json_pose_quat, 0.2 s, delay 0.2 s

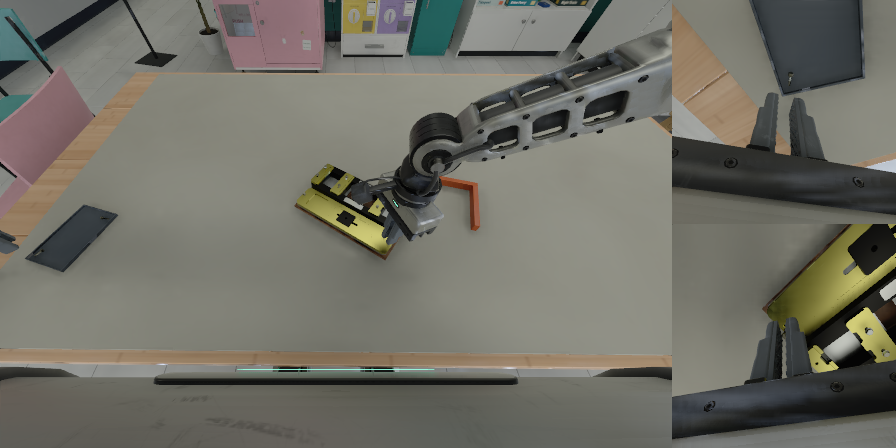R 349 -106 55, -5 9 -99, 91 42 0, 6. L 330 627 61, 4 11 -99, -73 -68 -11, 13. Base. Head 0 57. Camera 110 0 465, 55 0 -84, 0 -100 0
{"right": {"position": [0.349, -0.106, 0.055], "rotation": [0.044, -0.539, -0.841, -0.026], "gripper": 0.006}, "left": {"position": [0.330, 0.627, 0.061], "rotation": [0.060, -0.916, 0.397, 0.003], "gripper": 0.013}, "base": [0.000, 0.000, 0.000], "head": [0.000, 0.994]}

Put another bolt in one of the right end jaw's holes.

{"right": {"position": [0.349, -0.106, 0.047], "gripper": 0.000}, "left": {"position": [0.339, 0.618, 0.031], "rotation": [0.060, -0.926, 0.373, 0.003]}}
